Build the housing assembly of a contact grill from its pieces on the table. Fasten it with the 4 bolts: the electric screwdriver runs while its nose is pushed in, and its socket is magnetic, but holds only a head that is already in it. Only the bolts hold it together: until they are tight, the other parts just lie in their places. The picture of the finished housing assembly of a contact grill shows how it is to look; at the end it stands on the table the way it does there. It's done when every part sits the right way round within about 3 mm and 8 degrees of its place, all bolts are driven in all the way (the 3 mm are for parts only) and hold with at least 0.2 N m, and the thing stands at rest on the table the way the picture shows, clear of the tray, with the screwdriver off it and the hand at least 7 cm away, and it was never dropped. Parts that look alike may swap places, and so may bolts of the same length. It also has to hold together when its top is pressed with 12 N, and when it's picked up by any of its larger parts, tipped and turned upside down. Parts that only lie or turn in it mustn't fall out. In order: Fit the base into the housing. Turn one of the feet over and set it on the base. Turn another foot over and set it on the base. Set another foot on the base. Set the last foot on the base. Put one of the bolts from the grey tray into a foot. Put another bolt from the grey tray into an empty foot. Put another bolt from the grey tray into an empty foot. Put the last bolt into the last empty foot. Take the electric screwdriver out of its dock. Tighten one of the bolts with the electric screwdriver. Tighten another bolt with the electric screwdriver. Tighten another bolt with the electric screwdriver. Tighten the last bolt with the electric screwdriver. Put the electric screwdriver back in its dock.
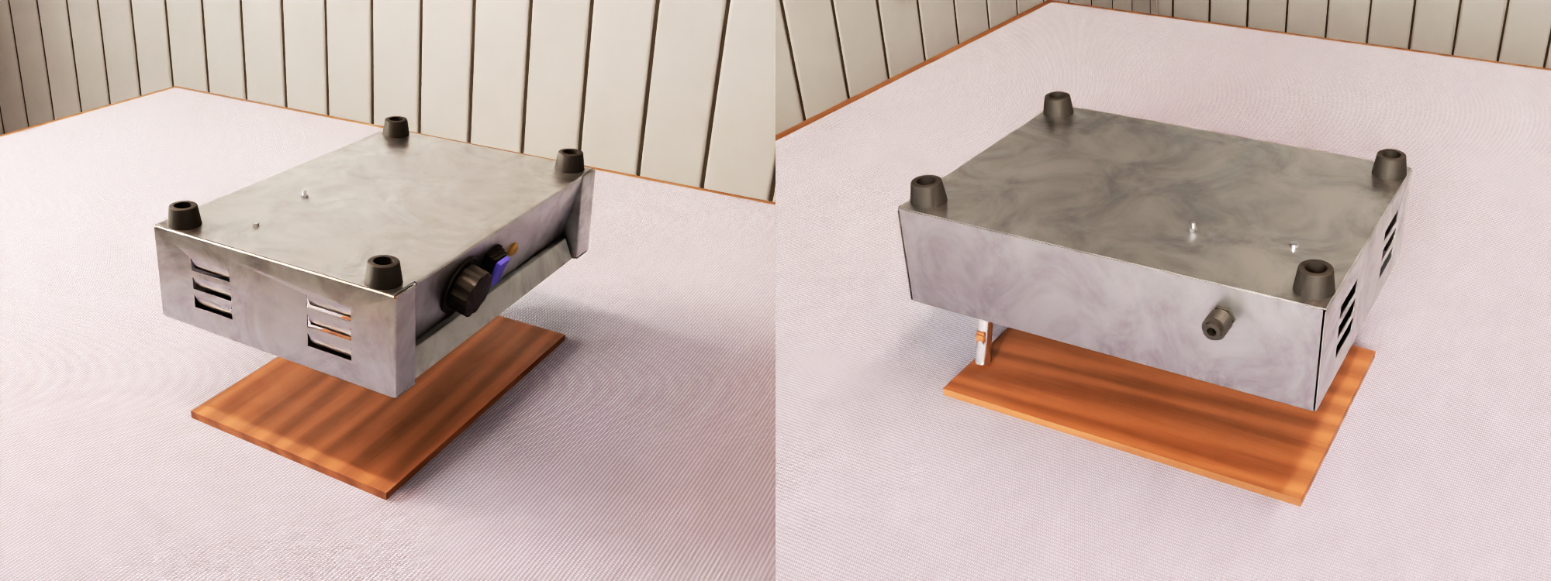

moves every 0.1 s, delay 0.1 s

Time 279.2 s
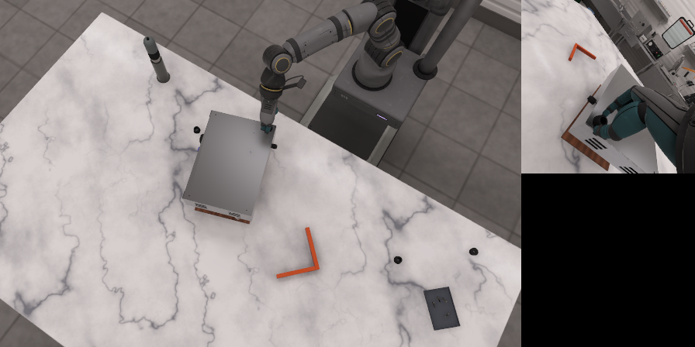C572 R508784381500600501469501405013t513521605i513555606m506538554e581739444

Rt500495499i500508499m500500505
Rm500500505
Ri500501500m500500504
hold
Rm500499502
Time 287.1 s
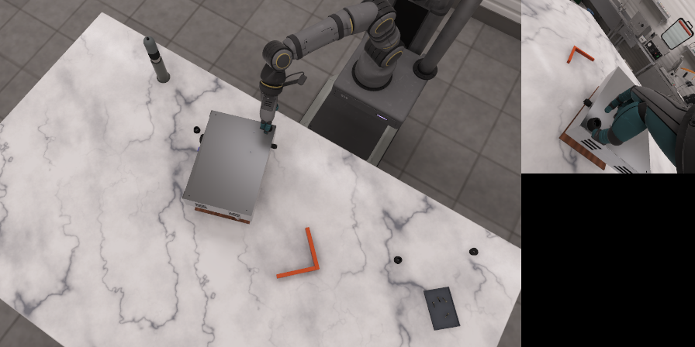C572 R508780381500600501469501405022t512515604i513564605m506536562e581739444

B500535500
R503499498500500501500 B499547500
B499551500
B499547500
B500537500
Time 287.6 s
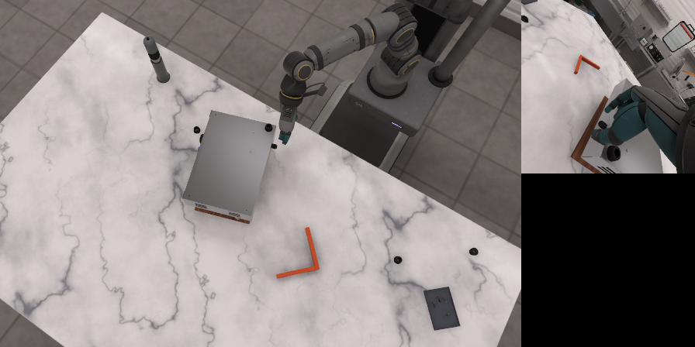C572 R524780372500600501469501405022t512515604i513564605m506536562e597738435

B500521500
hold
hold
hold
hold
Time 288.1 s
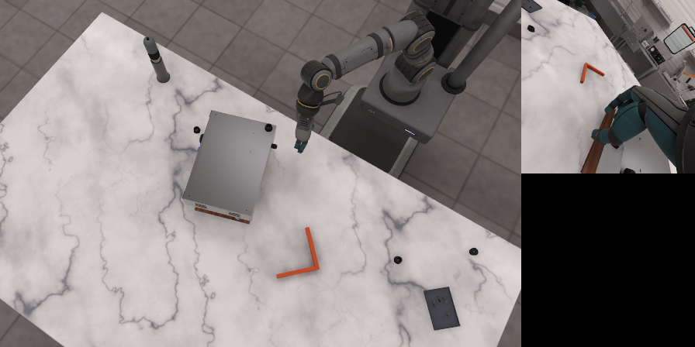C572 R532780366500600501469501405022t512515604i513564605m506536562e605738429

R500500499
hold
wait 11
R503501498
R511503494500499501500
R522505488500497502500
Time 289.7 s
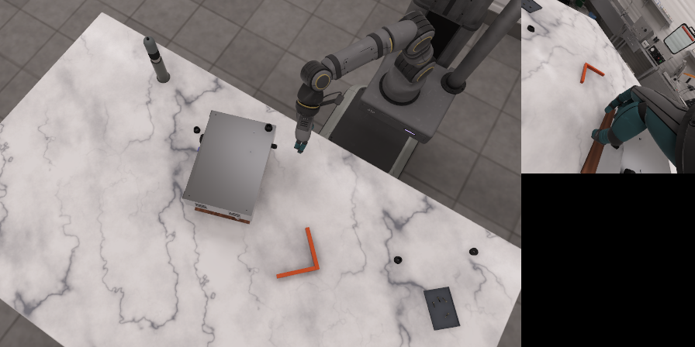C572 R532780366500600501469501405022t512515604i513564605m506536562e606738430

R535507482500496503500
R544509477500495504500
R548510475500495505500
R549511474500495505500
R548511474500495504500
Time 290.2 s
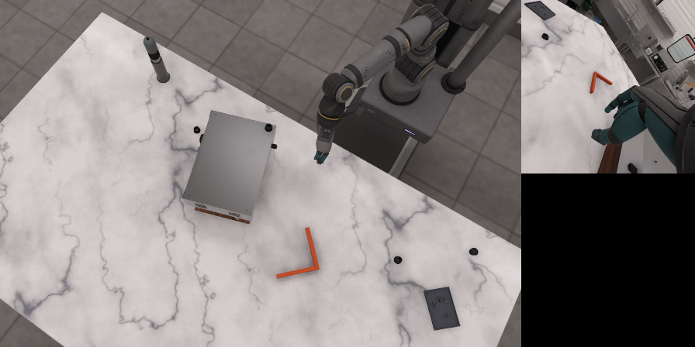C572 R548783358495600500475499403022t512515604i513564605m506536562e615735433

R549511474500494504500
R548511474500494504500
R549511474500495504500
R549511475500495504500
R549511475500495504500
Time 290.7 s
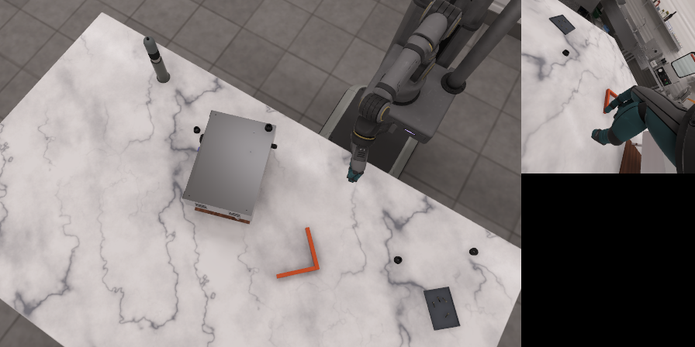C572 R570789346487599500483498401022t512515604i513564605m506536562e623733435

R549510475500494505500
R549510474500494505500
R550511474500494504500
R550511475500495504500
R549511475500495504500
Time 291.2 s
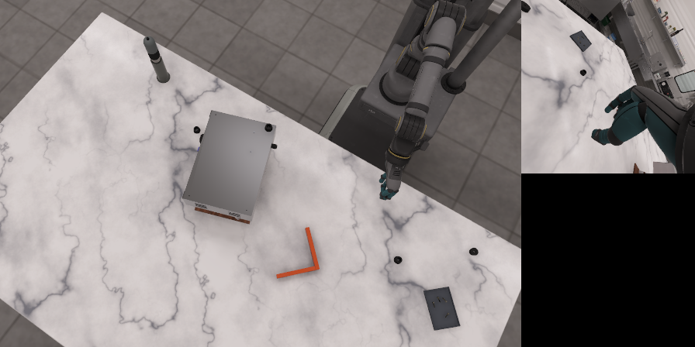C572 R592794334480598499492497400022t512515604i513564605m506536562e625733434

R549511475500495505500
R548511474500494504500
R549511474500494504500
R548511474500495504500
R549511475500495505500
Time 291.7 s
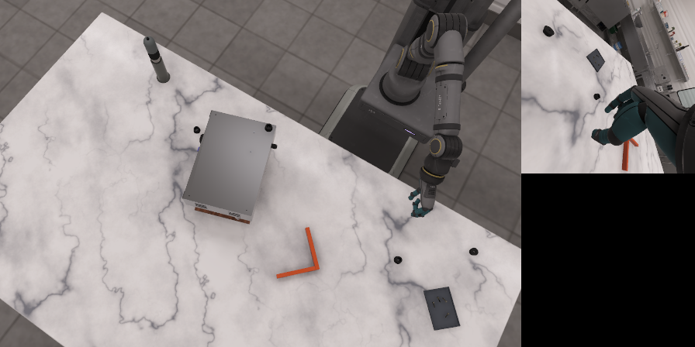C572 R615799322473596497501498400022t512515604i513564605m506536562e626735426

R549511475500495505500
R549511475500494504500
R548511474500494504500
R548510474500494504500
R548511474500495504500
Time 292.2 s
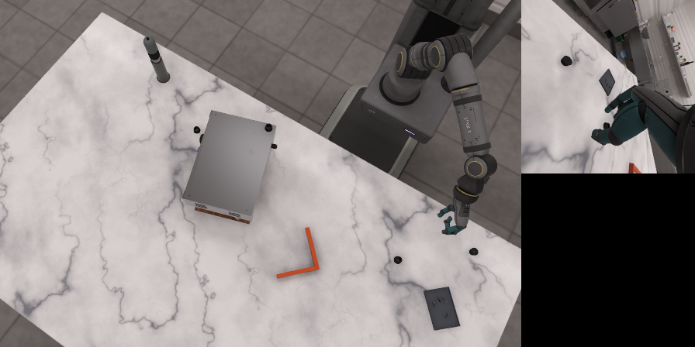C572 R638804310467594496509499400022t512515604i513564605m506536562e630740412

R549511475500495504500
R549511475500494504500
R546512476499494504500
R538514480499495504500
R527514486
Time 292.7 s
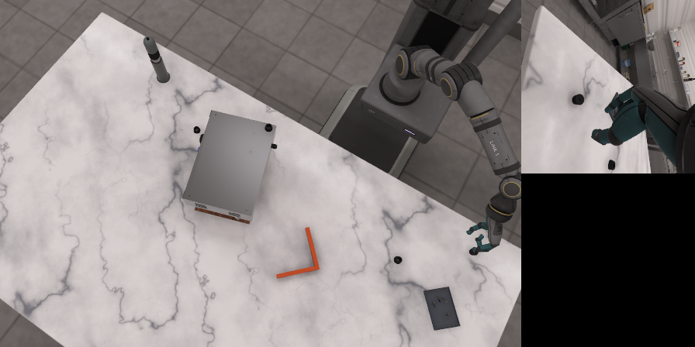C572 R660809298460592494518501402022t512515604i513564605m506536562e639753398

R513512493
R504509497500499500500
R500505500
hold
hold
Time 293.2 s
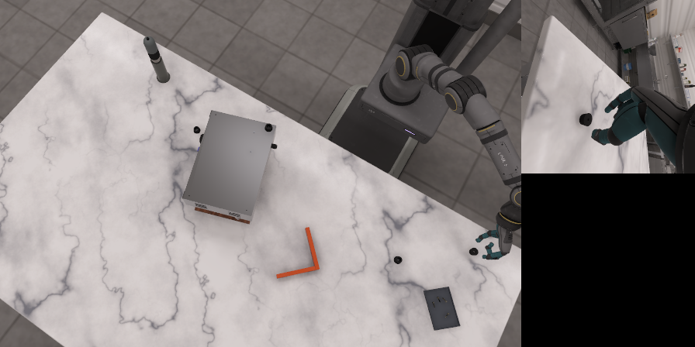C572 R667815295458591492520501402022t512515604i513564605m506536562e644759393

hold
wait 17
R499500500
R501503500498500506500
R503507500496500514500
R505511500495500522500
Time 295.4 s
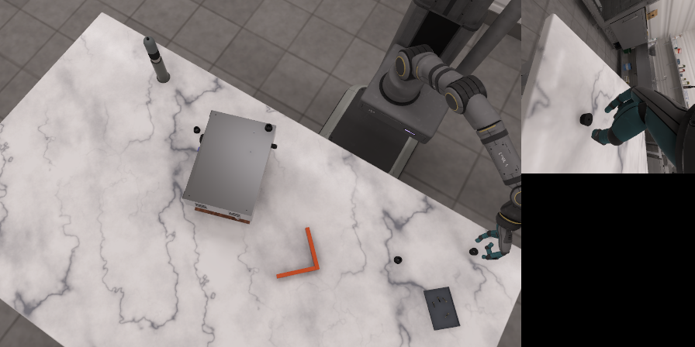C572 R667815295455589491521501402022t512515604i513564605m506536562e645759393

R506514500495500526500
R506515500494500527500
R506515500494500526500
R502514500495500520500
R497512499497500511500
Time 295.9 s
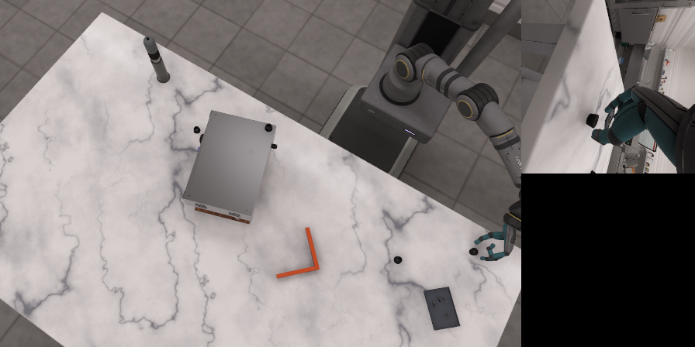C572 R669821294424564485520501402022t512515604i513564605m506536562e657769392

R493510499
R492509499
R494506499
R497503500500500500500
R499500500
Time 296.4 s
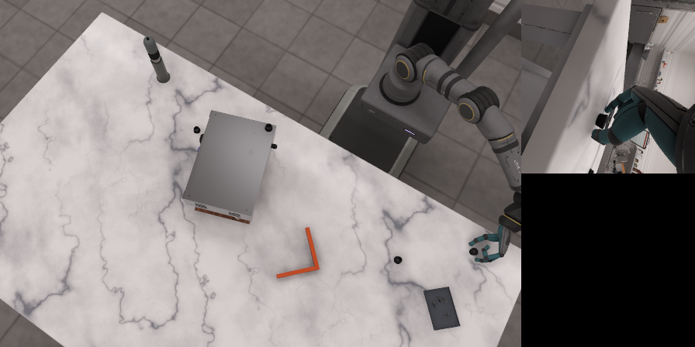C572 R667825294421559484520500402022t512515604i513564605m506536562e659772392

hold
R499499500
hold
Rt500501500i500498500
Rt500505500i500495500
hold
Ri500495500
Rt500504500i500495500
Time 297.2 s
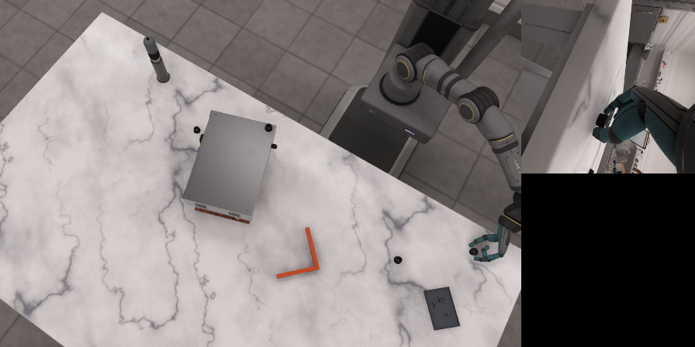C572 R667825294421558484520500402017t513518604i513560605m506536562e659772392

Ri500495500
Rt500504500i500495500
Rt500504500i500495500
Rt500502500
Rt500503499i500496498
Rt501506498i501493497m500500497
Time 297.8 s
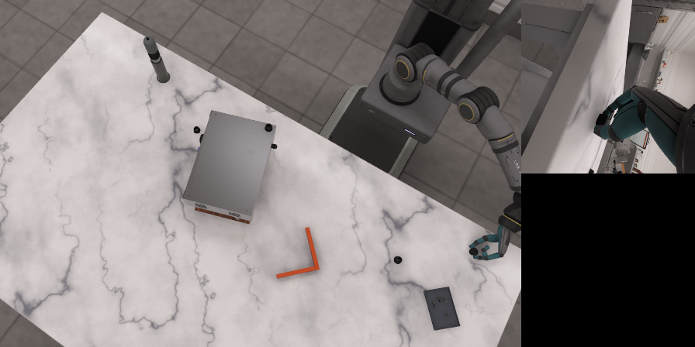C572 R667825294421558484520500402010t513522605i513554606m506536562e659772392

Ri501494498
Rt501508499i501494499
Rt500508499m500500497
Rt500507499
Ri501493498m500500497
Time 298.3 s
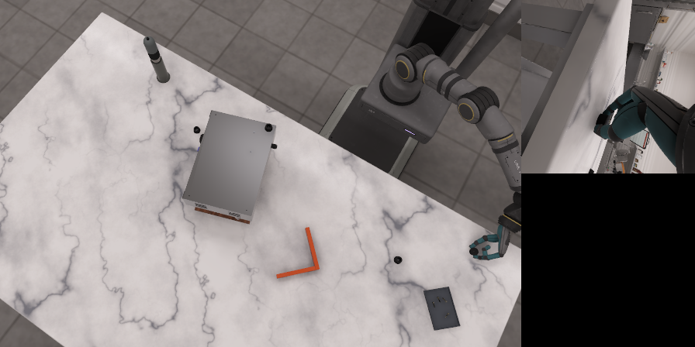C572 R667825294421558484520500402009t513523604i513553605m506536559e659772392

Rm500500497
R499497500
R499492500
R498488500501500495500m500501499
R497488500503500484500
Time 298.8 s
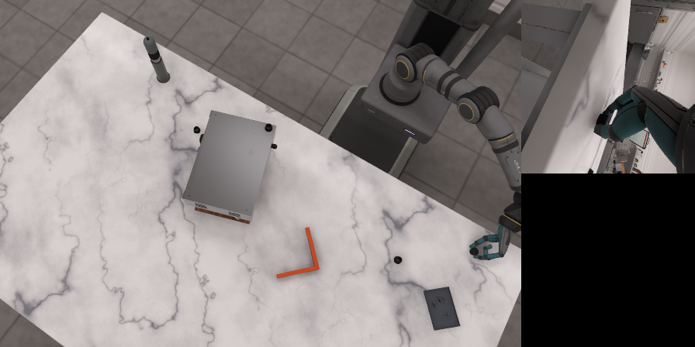C572 R667824293421558484520500402009t513523605i513553605m506536555e659772392

R495492500506500473500
R494494500508500465500
R494496499509500462500
R494496499509500461500
R494497499508500460500
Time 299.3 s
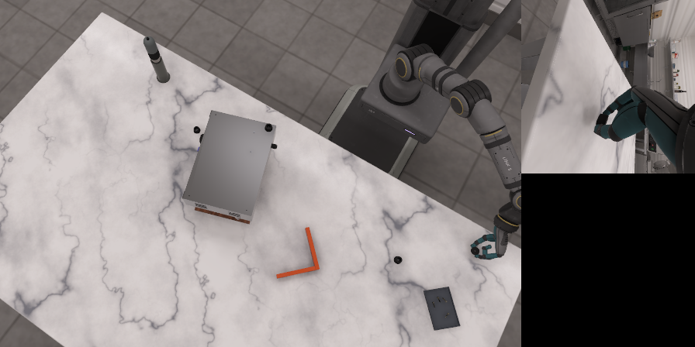C572 R666822294450586490520501402010t513523605i513553605m506537554e648762392

R493498499508500460500
R493498499509500460500
R493499499509500460500
R493500499509500459500
R493501499508500459500
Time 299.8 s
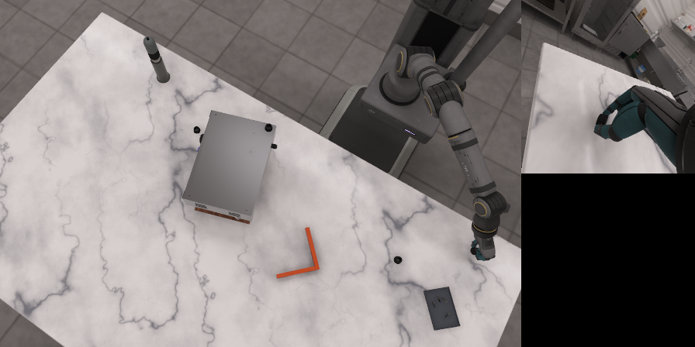C572 R666822294509600503521501402009t513523605i513553605m506537554e627761390

R493501498508500459500e450537491
R493501498509500460500
R493501499509500459500
R494503499509500459500
R494504500507500463500
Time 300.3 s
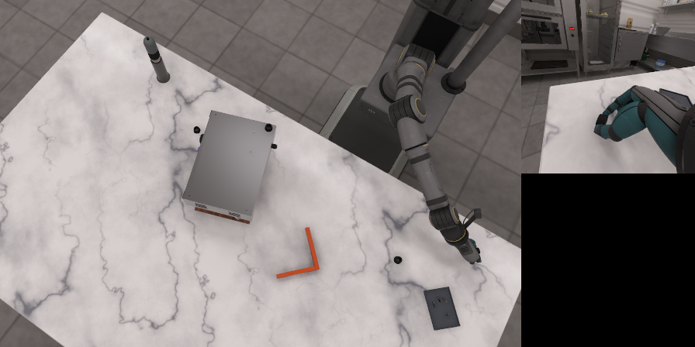C572 R666821293565574515521501402009t513523605i513553605m506537554e607777386

R495506500506500472500
R497507500504500482500
R498508500502500491500
R498506500
R497504501
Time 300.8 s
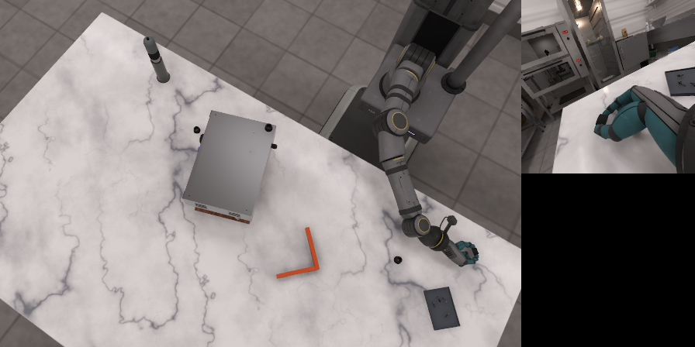C572 R665823293589542520521501402009t513523605i513553605m506537554e601793385

R496502501500500499500
hold
hold
hold
hold
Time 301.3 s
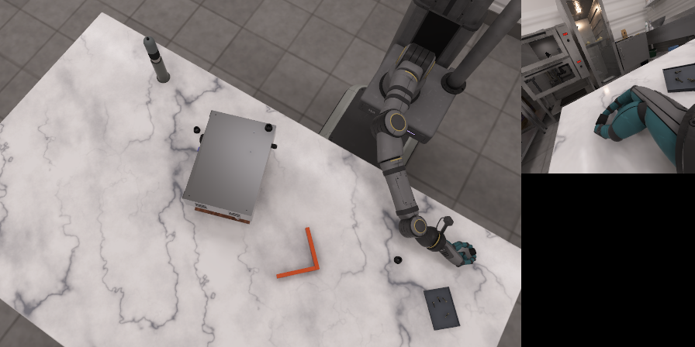C572 R663824293589541520521501402009t513523605i513553605m506537554e601794385

hold
Ri501494499
Rt500503499i500497499
Rt500499500i500500499
Ri500501500
Rt500498500i500502500
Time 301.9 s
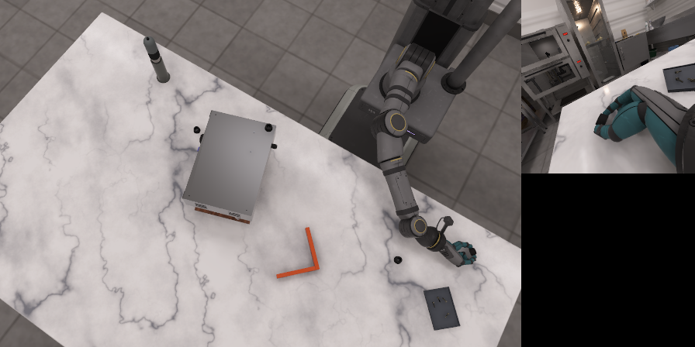C572 R664824293589541520521501402011t513522604i513554605m506537554e601794385

Rt500498500i500502500
Rt500496500i500504500
Rt500494500i500508500m500499503
Rm500500505
Rm500499506
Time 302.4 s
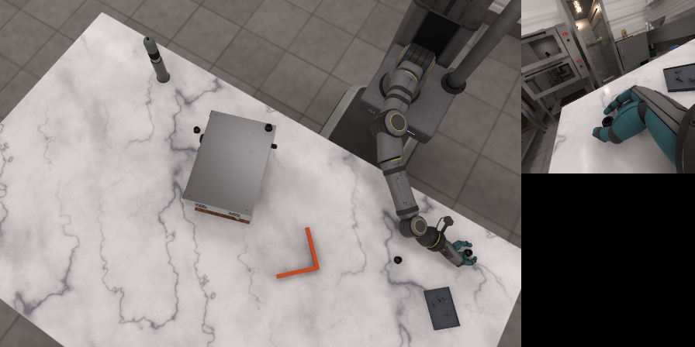C572 R664824293589541520521501402019t512517605i513561605m506537556e601794385

Rm499500505
hold
hold
Rm500500501
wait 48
R499496500
R499492500
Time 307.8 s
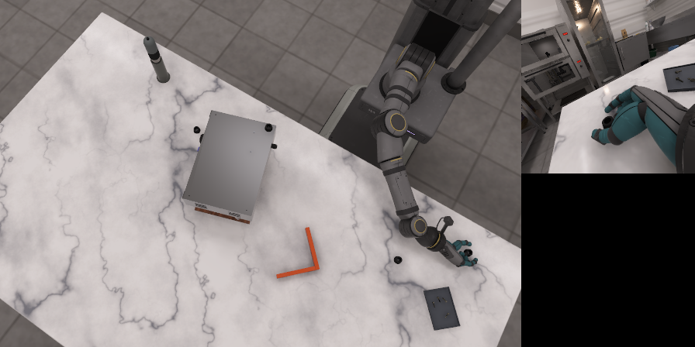C572 R664824293589541520521501402022t512515604i513564605m505536562e601794385

R499487501498502503500
R499484502495504507500
R498483503492508513500
R497486503490512519500
R498489504490514525500t500501500i499499500
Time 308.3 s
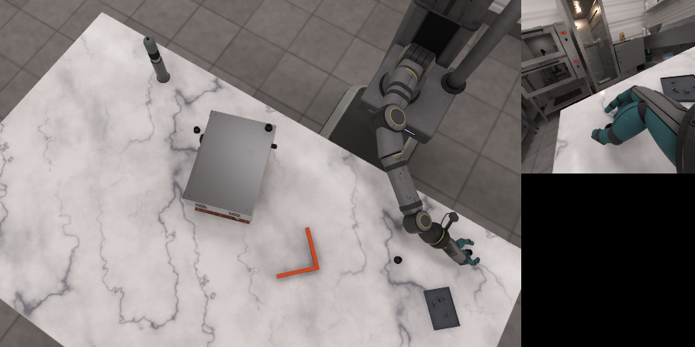C572 R663820293587546515518498402022t512515604i513564605m505536562e598787388

R498492505491515528500
R499493504494515529500i500499500
R499493503497515529500
R499492502501515529500
R498490502504515529500
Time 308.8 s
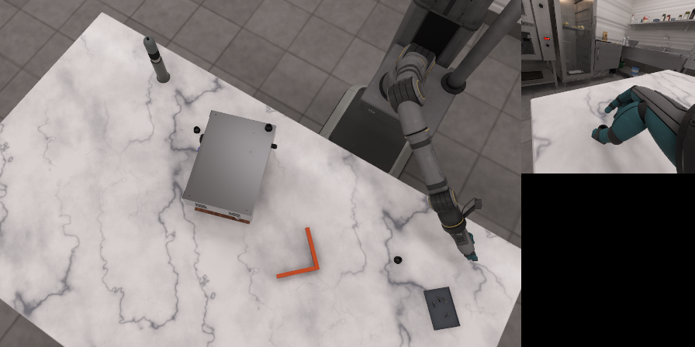C572 R662818294559580489497489401021t512516605i513563605m505536562e607760395

R498487501507515529500
R498487500509515528500
R499490499511515526500
R499495499513514524500
R499500500511511518500
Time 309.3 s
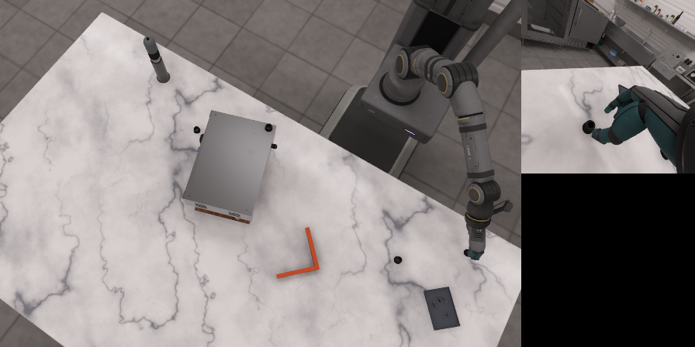C572 R660814294517598491479494402021t512516605i513563605m505536562e638751399

R500504501508507511500
R500506501
hold
R499502500500500501500
hold
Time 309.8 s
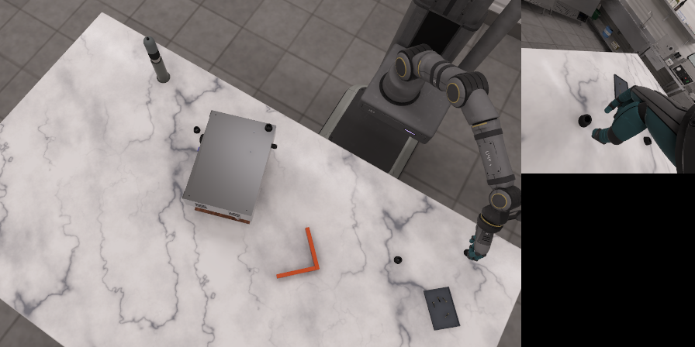C572 R659815294501600501469501405021t512516605i513563605m505536562e645757396

hold
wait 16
R500500500
R503505499
R506510497
R508514496
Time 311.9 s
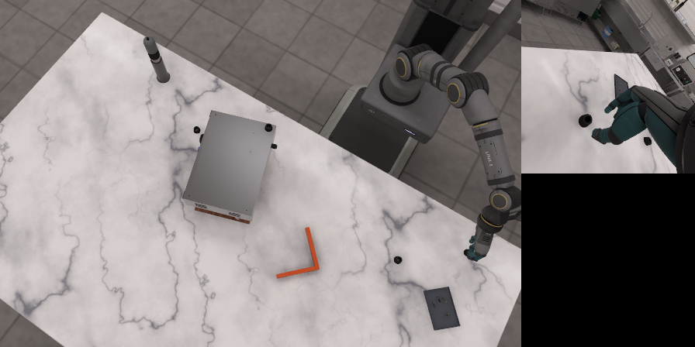C572 R659816294500600501469500405021t512516605i513563605m505536562e645757395

R507514496
R504513498
R501511499
R500510500
R499509500
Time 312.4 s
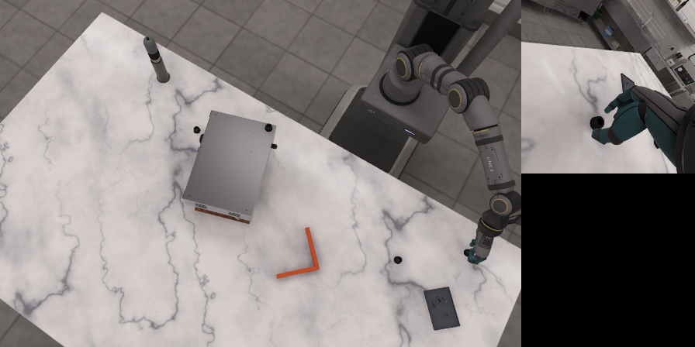C572 R662822293500600501469500405021t512516605i513563605m505536562e647761393

hold
R499502501
hold
hold
R499499500
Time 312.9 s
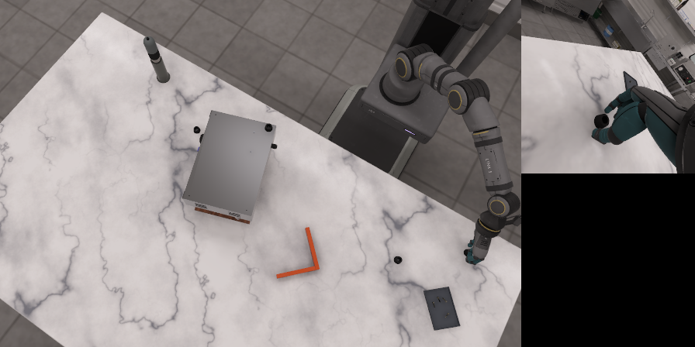C572 R662825293500600501469500405021t512516605i513563605m505536562e647761393

hold
Rt500505500i500495500
hold
Rt500505500i500495500
Rt500504500i500495500
Rt500504500i500495500
Rt500504500i500495500
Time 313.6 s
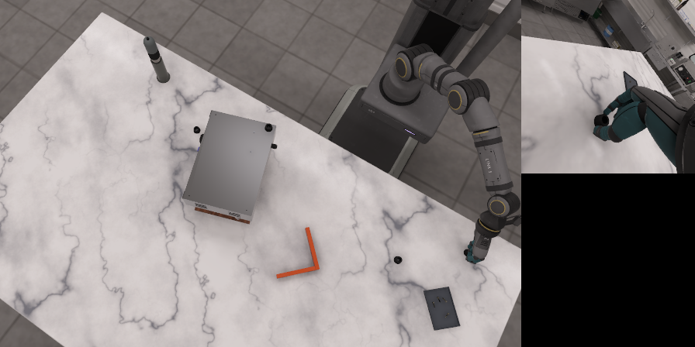C572 R662825293500600501469500405013t513521605i513558605m505536562e647761393

Rt500504500i500495500
Rt500501499i500498499
Rt501505498i501494498m500500498
Rt501507498i501493498m500500497
hold
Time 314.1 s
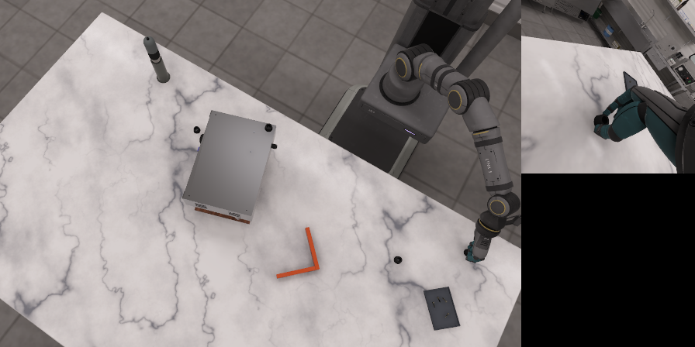C572 R662825293500600501469500405009t513523604i513554605m505537561e647761393

Rm500500497
Rm500500497
hold
Rm500500497
hold
Rm500500498
Rm500501498
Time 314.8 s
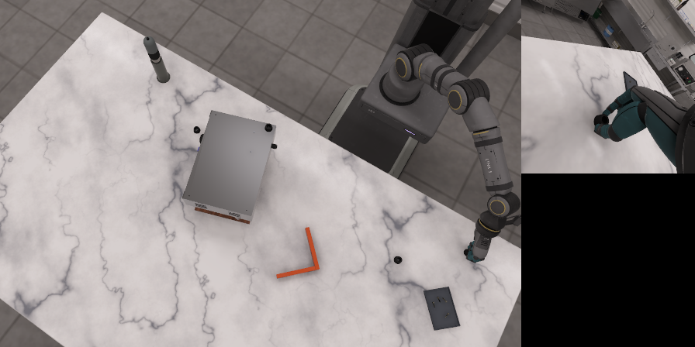C572 R662825293500600501469500405009t513524604i513553605m505537556e647761393

hold
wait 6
R499496500
R499491500
R499487500
R499486500
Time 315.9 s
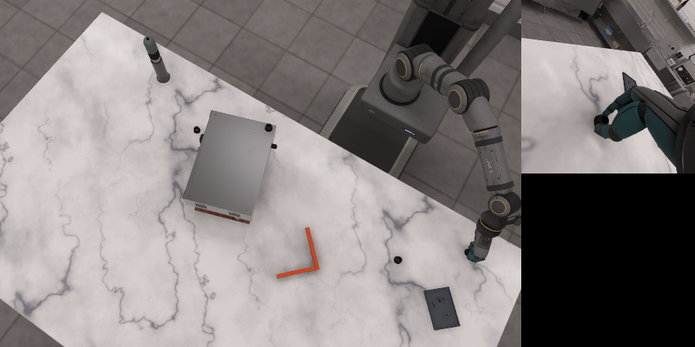C572 R662823293500600501469500405009t513524604i513554605m505538554e647761393

R499489500
Rt500506499
hold
hold
hold
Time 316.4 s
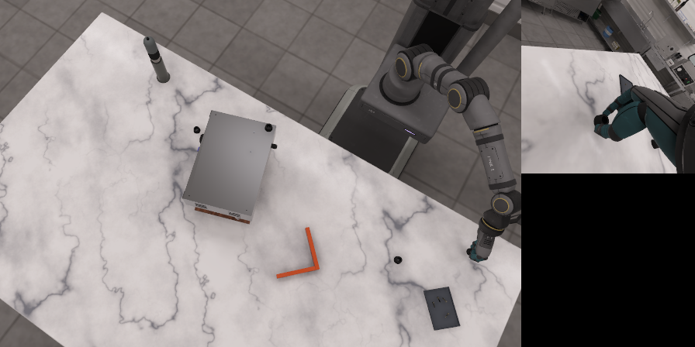C572 R662820293500600501469500405009t513524604i513553605m505538554e646760393

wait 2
B502497500
B507488500
B514475500
B520463499
B525454499
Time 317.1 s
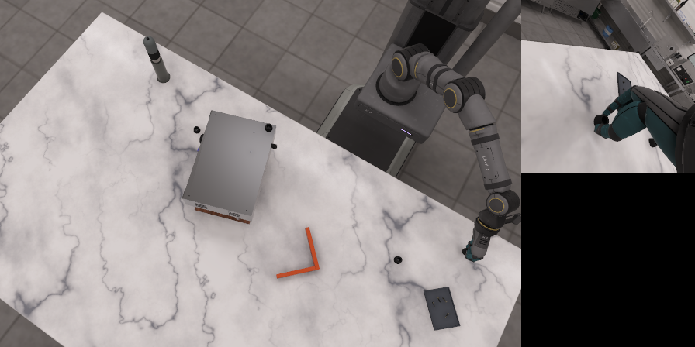C572 R657820293500600501469500405009t513524604i513553605m505538554e641760394

B529449499
B530447499
B528450499
B525456499
B520465500
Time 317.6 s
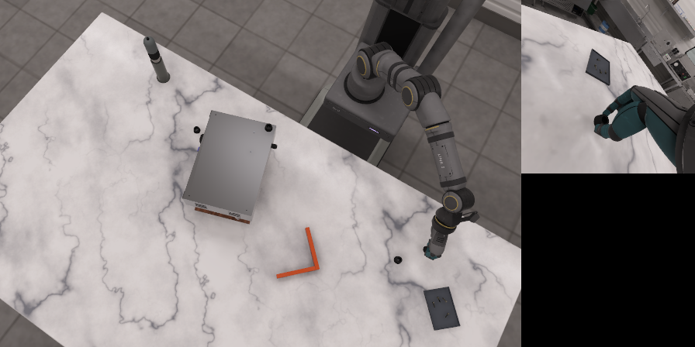C572 R626820295500600501469500405009t513524604i513553605m505538554e611760396

B513476500
hold
hold
hold
hold
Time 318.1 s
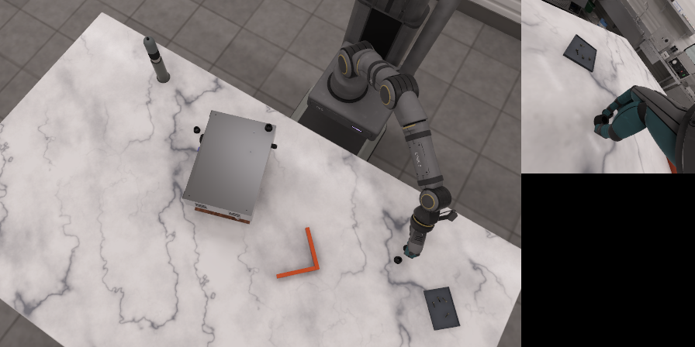C572 R614820296500600501469500405009t513524604i513553605m505538554e599760396

hold
hold
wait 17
R497499500
R487496499500501500500
R470491497500504500500
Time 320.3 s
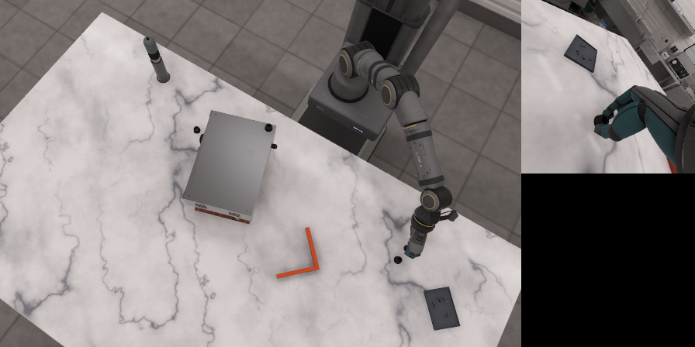C572 R614820296500600501469500405009t513524604i513553605m505538554e599760396

R448485496500506500500
R426478497500508500500
R406472501500510500500
R390467509500512500500
R378464519500513500500
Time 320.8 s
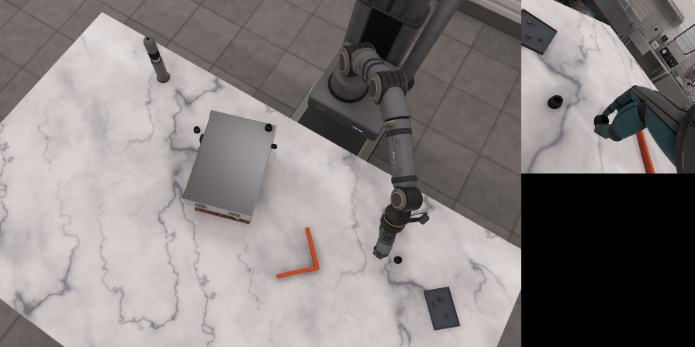C572 R584811295500600501458500409009t513524604i513553605m505538554e590756397

R371460532500513500500
R368457546500513500500
R369454560500512500500
R375454572500512500500
R385453583501511500500
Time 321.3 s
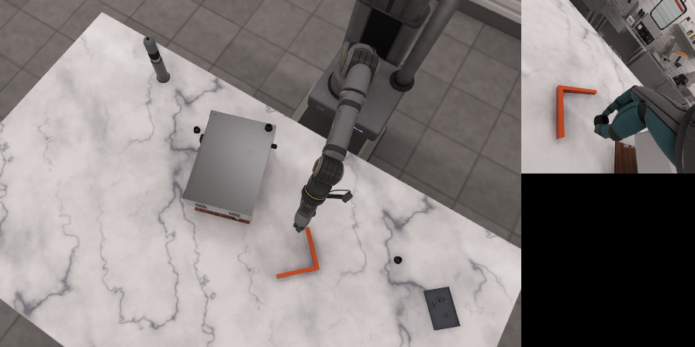C572 R531794310500600500442500418009t513524604i513553605m505538554e570747407

R397454591501510500500
R410454596501508500500
R425456597500507500500
R439459595500506500500
R453463590500505501500e488495531
